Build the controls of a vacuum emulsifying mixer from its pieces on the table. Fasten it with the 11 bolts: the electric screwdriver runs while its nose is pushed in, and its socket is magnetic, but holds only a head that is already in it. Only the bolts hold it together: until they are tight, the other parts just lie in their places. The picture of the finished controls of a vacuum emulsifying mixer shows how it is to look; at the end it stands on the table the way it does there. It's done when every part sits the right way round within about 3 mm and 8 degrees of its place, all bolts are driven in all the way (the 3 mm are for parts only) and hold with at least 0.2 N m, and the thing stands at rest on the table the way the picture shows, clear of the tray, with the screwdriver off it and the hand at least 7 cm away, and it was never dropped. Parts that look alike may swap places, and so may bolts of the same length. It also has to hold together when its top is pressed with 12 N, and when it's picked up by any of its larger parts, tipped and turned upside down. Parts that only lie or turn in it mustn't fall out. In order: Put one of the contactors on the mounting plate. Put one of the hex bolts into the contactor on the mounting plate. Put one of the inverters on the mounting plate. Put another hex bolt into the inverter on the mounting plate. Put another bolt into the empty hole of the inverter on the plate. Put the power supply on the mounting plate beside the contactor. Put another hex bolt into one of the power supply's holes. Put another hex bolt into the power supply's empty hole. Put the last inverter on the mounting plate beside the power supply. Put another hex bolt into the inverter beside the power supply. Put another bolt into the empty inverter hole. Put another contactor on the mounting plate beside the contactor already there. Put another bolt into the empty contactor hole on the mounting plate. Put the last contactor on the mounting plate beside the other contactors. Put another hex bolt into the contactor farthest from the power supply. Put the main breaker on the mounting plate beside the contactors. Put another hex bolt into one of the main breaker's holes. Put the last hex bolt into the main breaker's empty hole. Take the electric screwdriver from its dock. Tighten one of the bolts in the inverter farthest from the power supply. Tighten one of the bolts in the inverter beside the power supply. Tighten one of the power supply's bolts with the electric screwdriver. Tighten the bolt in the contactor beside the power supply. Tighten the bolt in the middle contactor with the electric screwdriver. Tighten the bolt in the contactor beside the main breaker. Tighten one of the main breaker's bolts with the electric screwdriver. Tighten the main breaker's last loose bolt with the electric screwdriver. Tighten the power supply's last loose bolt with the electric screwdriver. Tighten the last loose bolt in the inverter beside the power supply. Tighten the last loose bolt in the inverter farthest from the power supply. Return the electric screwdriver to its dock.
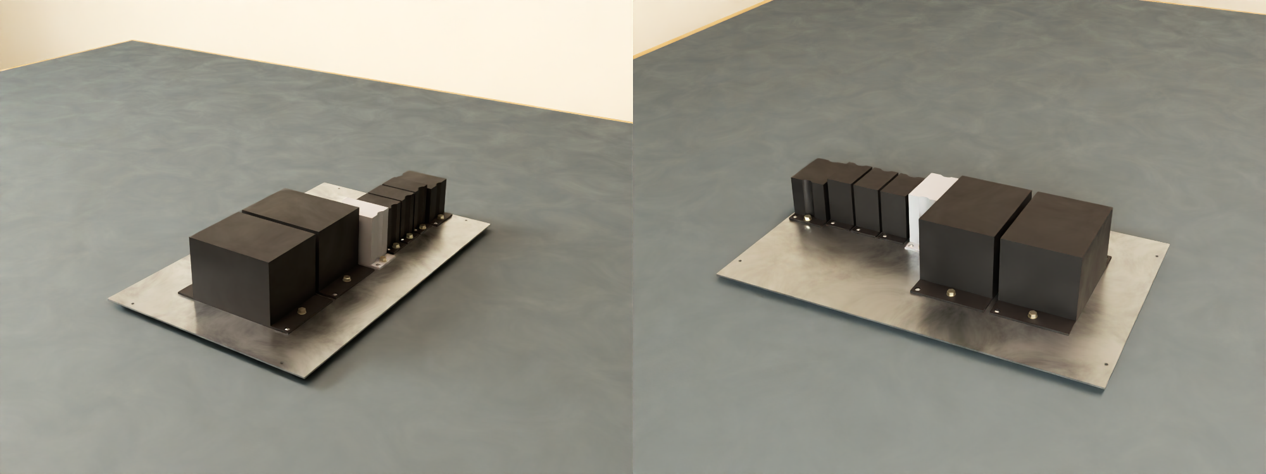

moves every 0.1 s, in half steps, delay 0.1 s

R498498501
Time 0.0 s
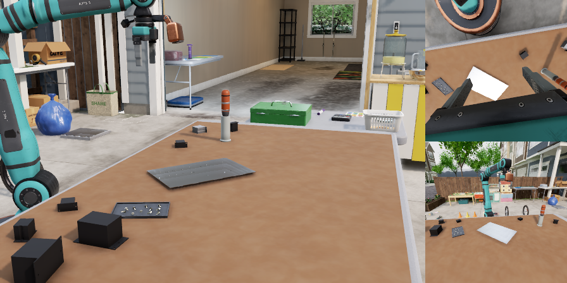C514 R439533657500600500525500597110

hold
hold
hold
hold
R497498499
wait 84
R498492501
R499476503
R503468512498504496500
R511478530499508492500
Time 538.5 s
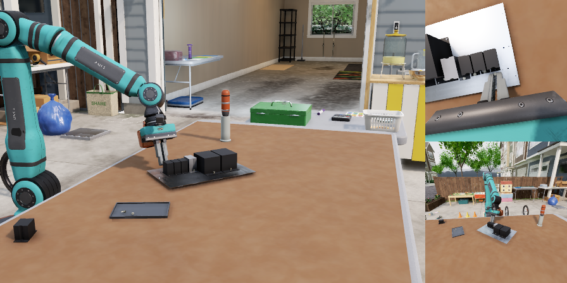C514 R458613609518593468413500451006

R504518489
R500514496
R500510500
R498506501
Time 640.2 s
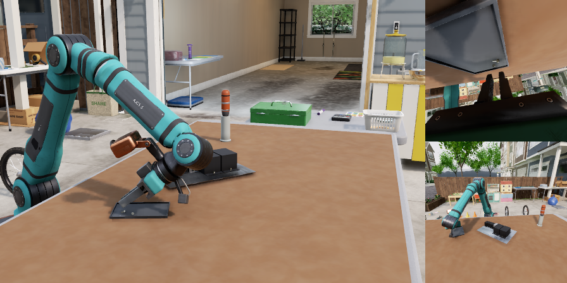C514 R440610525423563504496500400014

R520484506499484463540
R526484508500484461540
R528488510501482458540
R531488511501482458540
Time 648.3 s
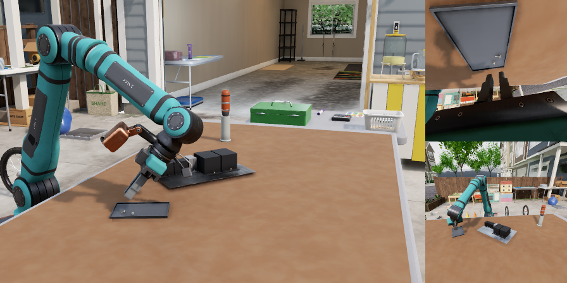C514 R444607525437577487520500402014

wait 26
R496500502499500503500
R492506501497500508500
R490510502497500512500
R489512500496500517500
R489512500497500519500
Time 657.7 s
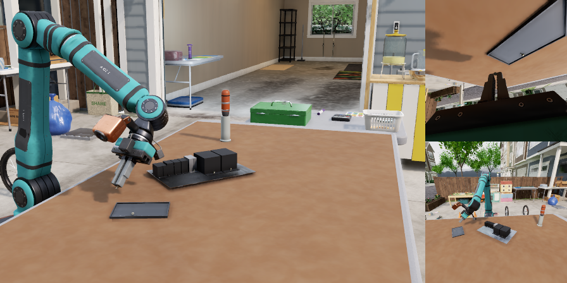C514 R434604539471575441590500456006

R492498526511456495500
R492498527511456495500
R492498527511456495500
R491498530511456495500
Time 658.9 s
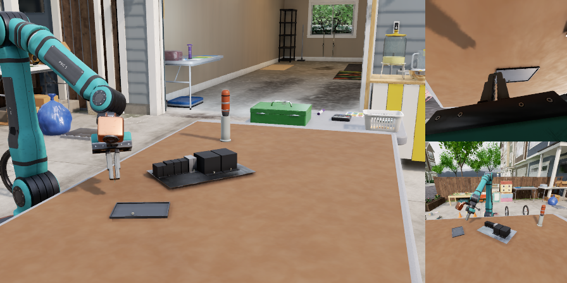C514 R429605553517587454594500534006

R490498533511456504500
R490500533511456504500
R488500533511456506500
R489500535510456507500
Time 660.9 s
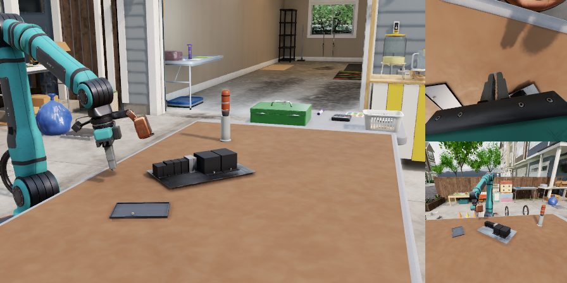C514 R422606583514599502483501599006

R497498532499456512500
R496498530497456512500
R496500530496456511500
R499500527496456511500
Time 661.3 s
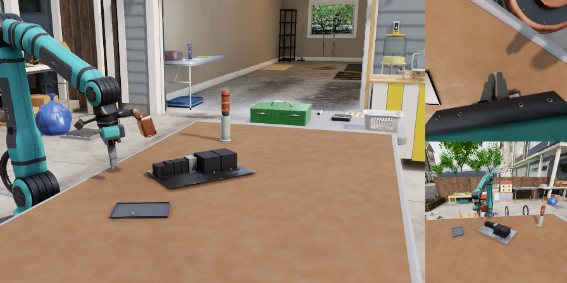C514 R422606589506600502456501590006

R501500528495458509500
R503498527493458510500
R504498529493456510500
R506498528493456510500
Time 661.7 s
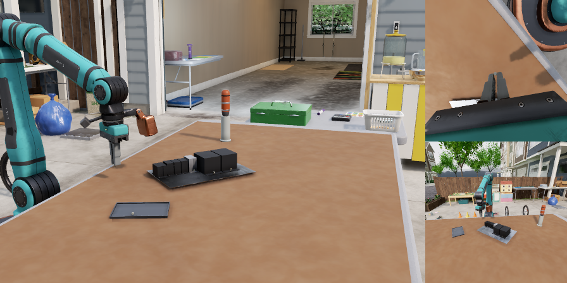C514 R422606594500600499433501575006

R509498526492456508500
R511498526492458506500
R512498523490456507500
R514498522492458506500
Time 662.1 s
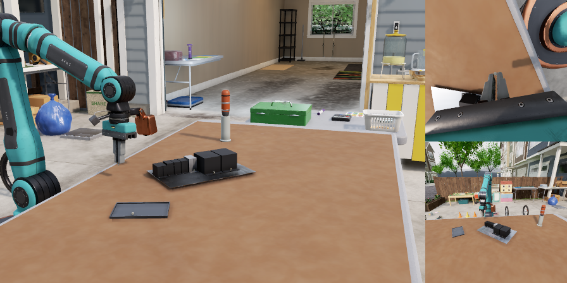C514 R424606598496600493415501553006

R515498520492458506500
R519498518491458504500
R521498517488456503500
R524498516488456503500
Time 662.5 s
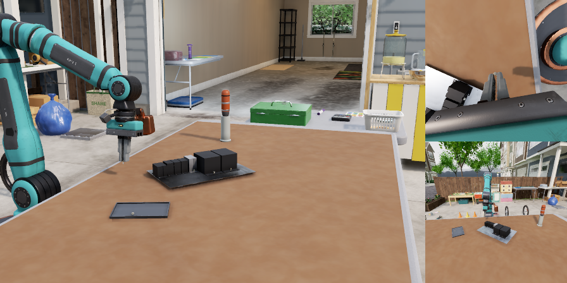C514 R428606601496599485404500529006

R526498515490456502500
R527500512489456500500
R528500510489456500500
R531500506488456499500
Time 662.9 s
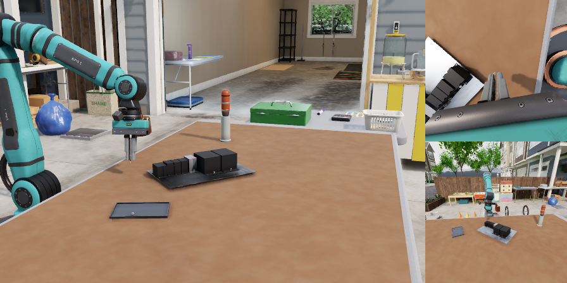C514 R433606604500597478400500501006

R533498505488456499500
R533498505488458497500
R535498506488458497500
R537500506489458496500
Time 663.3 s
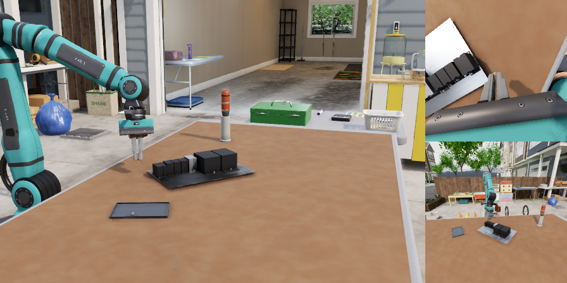C514 R440606605509595471404500471006

R543504508491460495500
R545510509491466495500
R548516510494474496500
R537522506
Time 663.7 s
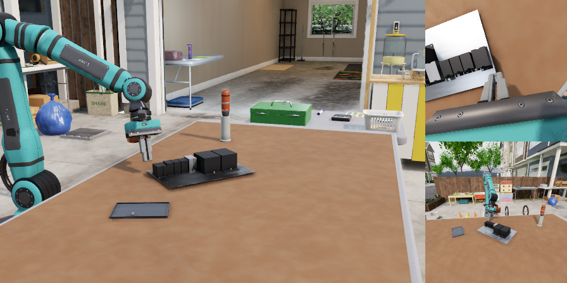C514 R447608606517594469412500453006

R525524502499494498500
R509518500
hold
hold
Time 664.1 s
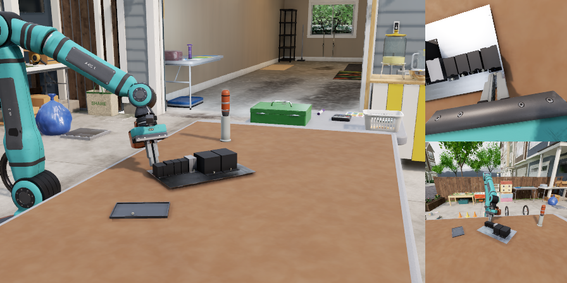C514 R451612606518593469413501451006

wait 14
R501500497
R505506491
R507514486
R506516489
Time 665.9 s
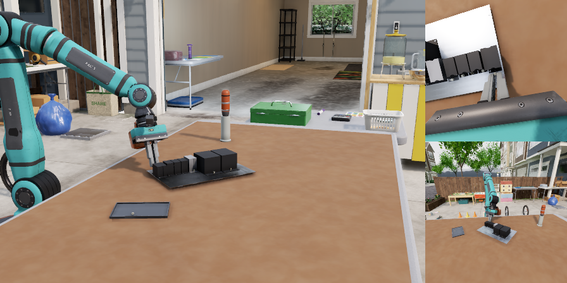C514 R451613605518593469413501451006

R502514495
R500510500
R498506501
R498504501
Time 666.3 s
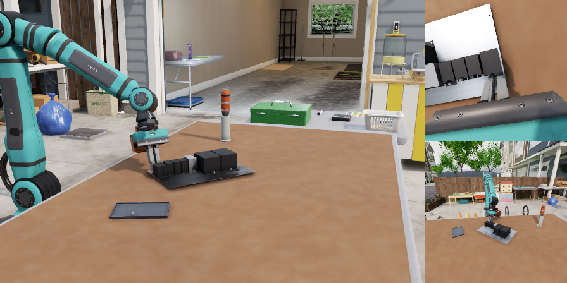C514 R452615604518593469413501451006

hold
hold
hold
hold
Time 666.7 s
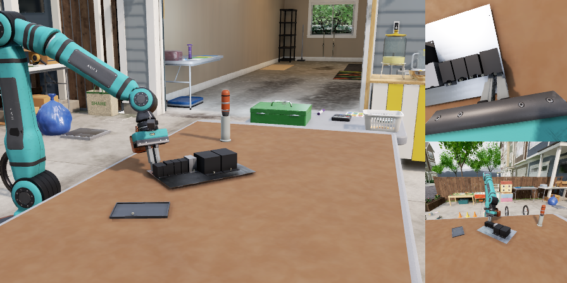C514 R452615604519593469413501451006

hold
hold
hold
hold
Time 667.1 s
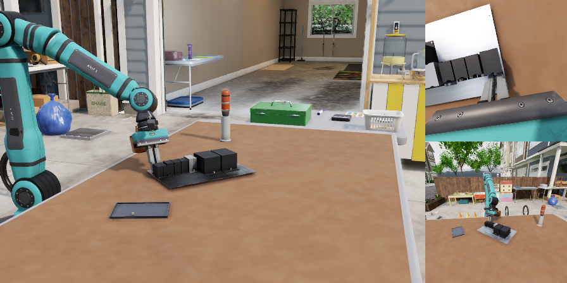C514 R452615604519593469413501451006

hold
hold
hold
hold
hold
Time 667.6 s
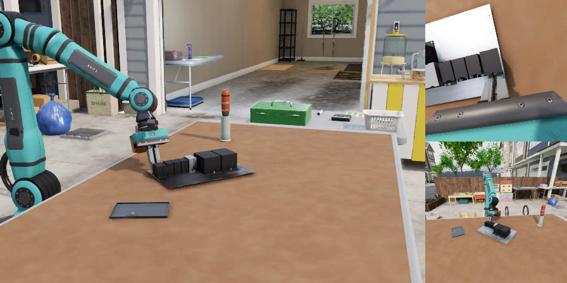C514 R452615604519593469413501451006

hold
hold
hold
hold
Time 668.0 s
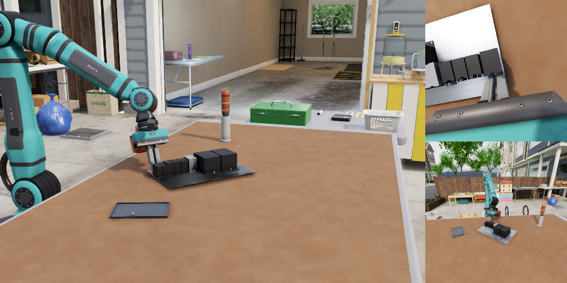C514 R452615604519593469413501451006

hold
R498500501
R498494501
R498492501
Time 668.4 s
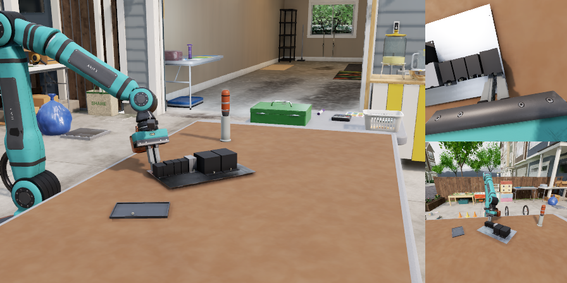C514 R452615604518593469413501451006

hold
R498498501
R498504501
R498506501
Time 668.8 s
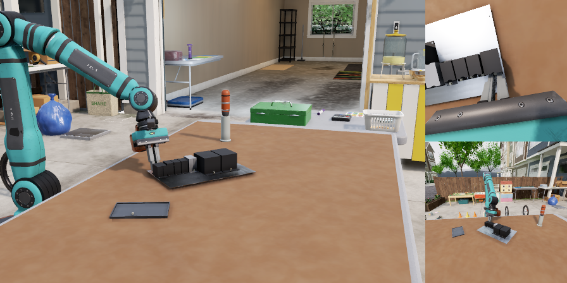C514 R452615604518593469413501451006

R498504501
hold
hold
hold
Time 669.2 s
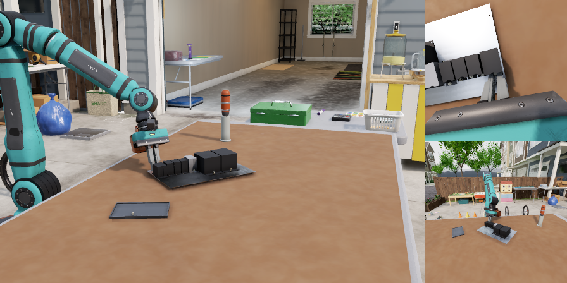C514 R452615604519593469413501451006

hold
hold
hold
hold
hold
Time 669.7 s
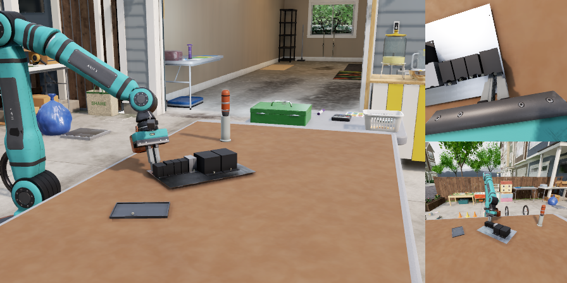C514 R452615604519593469413501451006

hold
hold
hold
hold
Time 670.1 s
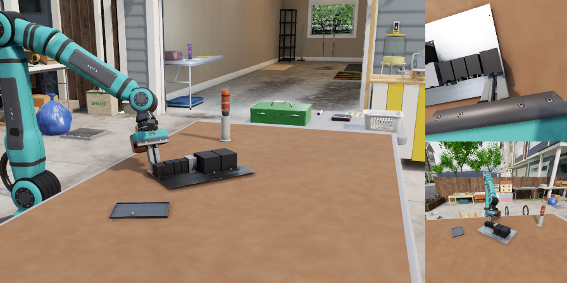C514 R452615604519593469413501451006

hold
hold
hold
hold
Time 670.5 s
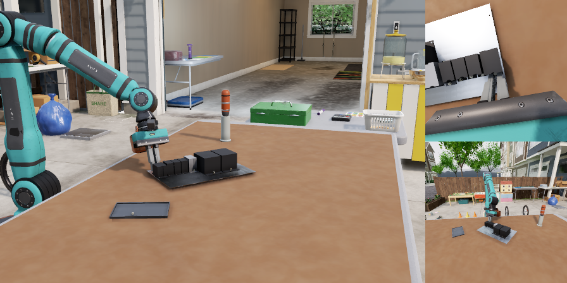C514 R452615604519593469413501451006

hold
hold
R498496501
R498494501
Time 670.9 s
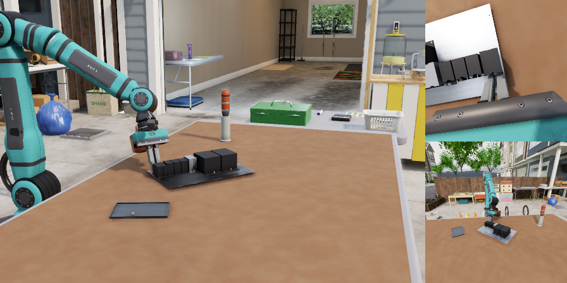C514 R452615604518593469413501451006

hold
hold
R498500501
R498504501
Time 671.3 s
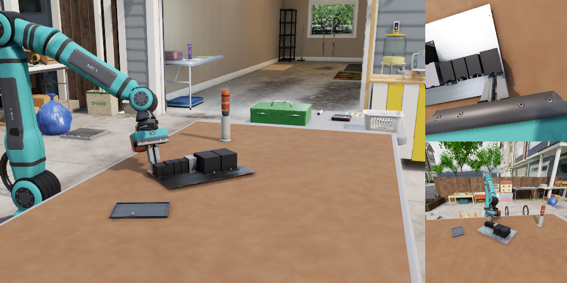C514 R452615605518593469413501451006

R498506501
R497504499
hold
hold
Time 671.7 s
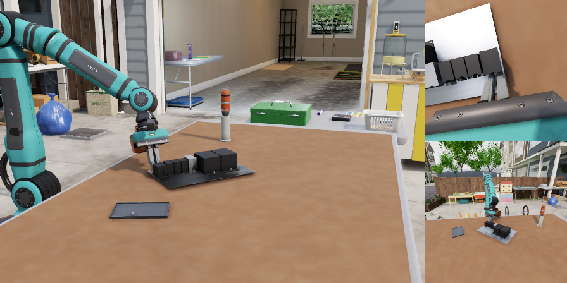C514 R452615605519593469413501451006

hold
hold
hold
hold
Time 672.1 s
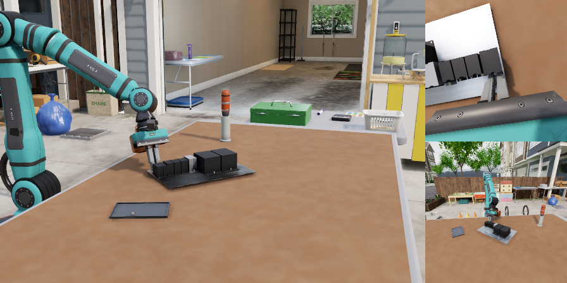C514 R452615605519593469413501451006

hold
hold
hold
hold
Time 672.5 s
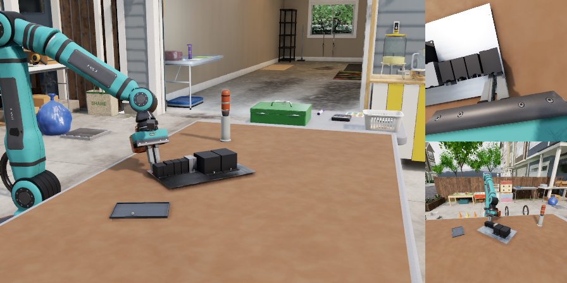C514 R452615605519593469413501451006

hold
hold
hold
hold
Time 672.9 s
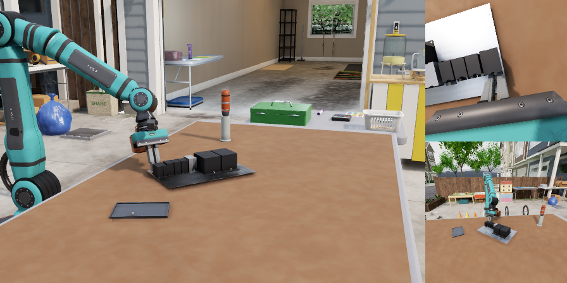C514 R452615605519593469413501451006

hold
hold
hold
R497498499
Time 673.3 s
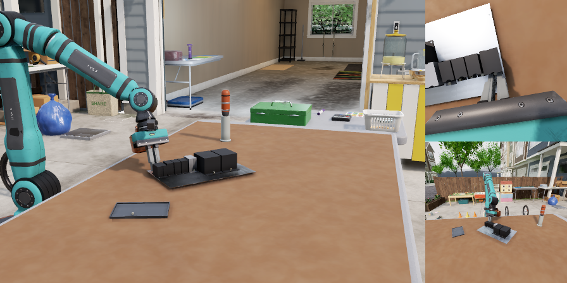C514 R452615605519593469413501451006

R497494499
R497492499
R498494501
R498500501
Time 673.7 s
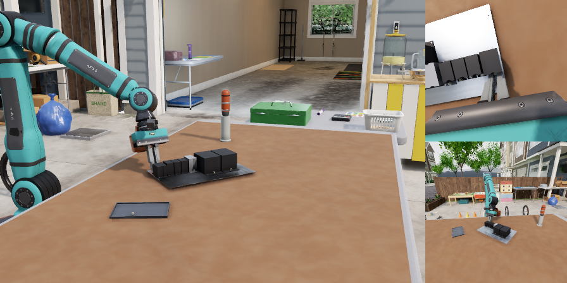C514 R452615604518593469413501451006

R498504501
R498506501
R498504501
hold
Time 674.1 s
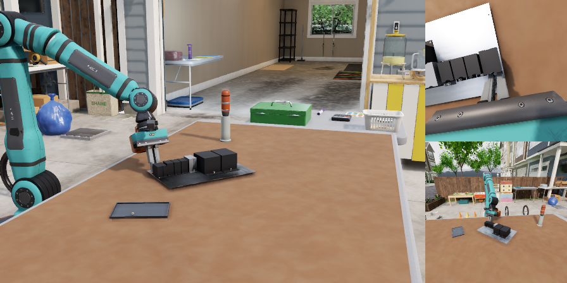C514 R452616604518593469413501451006

hold
hold
hold
hold
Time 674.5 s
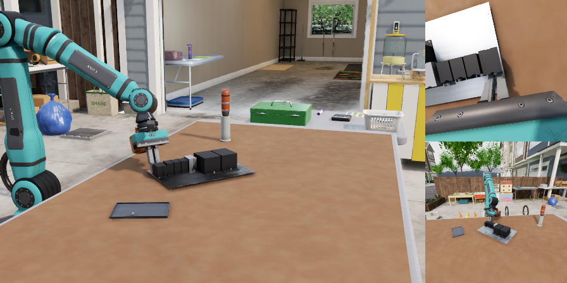C514 R452616604518593469413501451006

hold
hold
hold
hold
